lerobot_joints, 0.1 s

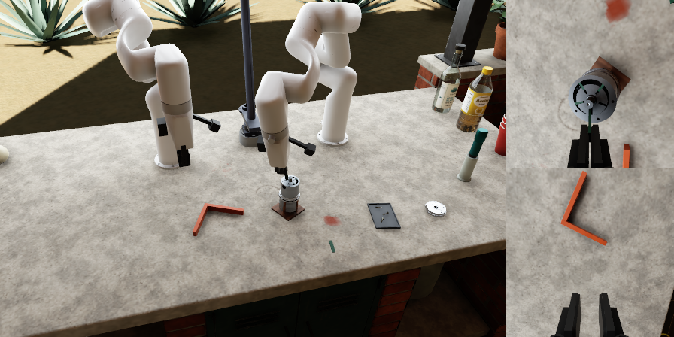R joints 48 -27 -37 130 -16 73 -72, 429 -298 272, 0 0 -100, 100 2 0, 17. L joints 64 21 -22 98 4 77 103, 424 -10 179, -14 21 -97, 88 -43 -22, 1. Camera 1367 -335 930, -77 19 -61, 24 97 0
{"right_j1.pos": 48.2, "right_j2.pos": -26.8, "right_j3.pos": -36.6, "right_j4.pos": 129.9, "right_j5.pos": -16.3, "right_j6.pos": 72.6, "right_j7.pos": -71.8, "right_grip.pos": 19, "left_j1.pos": 63.6, "left_j2.pos": 20.8, "left_j3.pos": -22.3, "left_j4.pos": 98.1, "left_j5.pos": 4.1, "left_j6.pos": 77.2, "left_j7.pos": 103.3, "left_grip.pos": 1}

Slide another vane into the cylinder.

{"right_j1.pos": 48.2, "right_j2.pos": -26.8, "right_j3.pos": -36.6, "right_j4.pos": 129.9, "right_j5.pos": -16.3, "right_j6.pos": 72.6, "right_j7.pos": -71.8, "right_grip.pos": 19, "left_j1.pos": 63.6, "left_j2.pos": 21.0, "left_j3.pos": -22.3, "left_j4.pos": 98.3, "left_j5.pos": 4.1, "left_j6.pos": 76.9, "left_j7.pos": 103.2, "left_grip.pos": 0}
